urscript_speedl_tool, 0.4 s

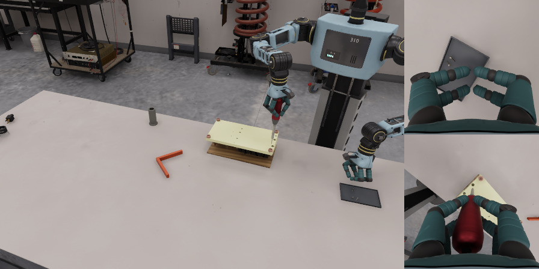R 307 661 1066, 6 100 -2, -91 5 -41, 7, tips 19 -12 130, 19 10 129, -19 8 128, -19 -11 128. L 618 881 887, -15 97 -17, -18 14 97, 4, tips 19 10 109, 19 -10 109, -19 -10 109, -19 10 109. Base. Camera 929, 0 59 81, 100 0 0

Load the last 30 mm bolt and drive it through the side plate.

speedl(in_tool([0.000, 0.000, 0.000, 0.00, 0.00, 0.00]), a=5) # right
rq_move(255) # right
set_thumb([0.000, 0.000, 0.000]) # right
set_index([0.000, 0.000, 0.000]) # right
set_middle([0.000, 0.000, 0.000]) # right
set_ring([0.000, 0.000, 0.000]) # right
speedl(in_tool([0.012, -0.033, 0.013, 0.10, 0.04, -1.13]), a=5) # left
rq_move(246) # left
set_thumb([0.000, 0.000, 0.000]) # left
set_index([0.000, 0.000, 0.000]) # left
set_middle([0.000, 0.000, 0.000]) # left
set_ring([0.000, 0.000, 0.000]) # left
set_base([0.000, 0.000, 0.000])
